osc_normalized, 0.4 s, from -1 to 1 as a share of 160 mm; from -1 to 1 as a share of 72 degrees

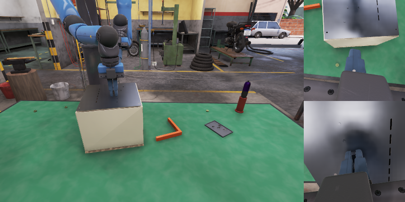R 662 -104 216, -1 0 -100, -35 -94 0, 8. L 481 -6 301, 47 -31 -82, -55 -83 -1, 0. Base. Camera 1262 -284 492, -75 47 -46, 52 85 1

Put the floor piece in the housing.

[0.002, -0.001, -0.026, 0.000, 0.000, 0.000, 1.00, 0.000, 0.000, 0.000, 0.000, 0.000, 0.000, 0.98, 0.000, 0.000, 0.000]
